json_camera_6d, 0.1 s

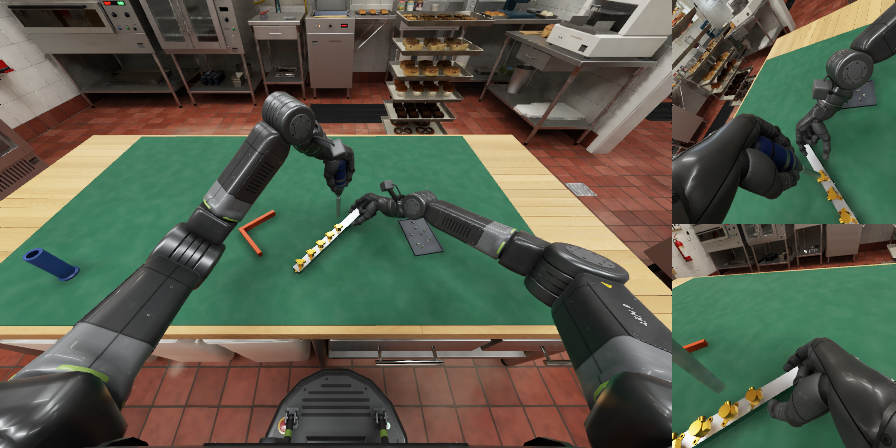R 56 -23 729, -71 55 45, -10 -70 70, 28, tips 15 20 125, 13 82 126, 7 43 74, -10 40 66, -21 39 60. L 8 -105 573, 2 65 76, -71 55 -44, 19, tips 17 -28 125, 24 -61 126, 5 -63 126, -10 -43 56, -21 -41 51. Base. Head 0 46. Camera 591, 0 -65 -76
{"right": {"position": [0.056, -0.023, 0.729], "rotation": [-0.701, -0.451, -0.553, -0.102, -0.704, 0.703], "gripper": 0.028, "thumb": [0.015, 0.020, 0.125], "index": [0.013, 0.082, 0.126], "middle": [0.007, 0.043, 0.074], "ring": [-0.010, 0.040, 0.066], "little": [-0.021, 0.039, 0.060]}, "left": {"position": [0.008, -0.105, 0.573], "rotation": [0.708, 0.529, -0.469, -0.706, 0.551, -0.445], "gripper": 0.019, "thumb": [0.017, -0.028, 0.125], "index": [0.024, -0.061, 0.126], "middle": [0.005, -0.063, 0.126], "ring": [-0.010, -0.043, 0.056], "little": [-0.021, -0.041, 0.051]}, "base": [0.000, 0.000, 0.000], "head": [0.000, 0.797]}

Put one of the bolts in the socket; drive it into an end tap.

{"right": {"position": [0.056, -0.023, 0.728], "rotation": [-0.701, -0.451, -0.552, -0.103, -0.702, 0.704], "gripper": 0.024, "thumb": [0.015, 0.020, 0.125], "index": [0.015, 0.074, 0.126], "middle": [0.007, 0.044, 0.073], "ring": [-0.010, 0.040, 0.065], "little": [-0.021, 0.039, 0.059]}, "left": {"position": [0.008, -0.119, 0.556], "rotation": [0.708, 0.529, -0.468, -0.706, 0.550, -0.446], "gripper": 0.005, "thumb": [0.017, -0.045, 0.120], "index": [0.022, -0.053, 0.123], "middle": [0.005, -0.052, 0.122], "ring": [-0.011, -0.043, 0.056], "little": [-0.021, -0.041, 0.051]}, "base": [0.000, 0.000, 0.000], "head": [0.000, 0.797]}
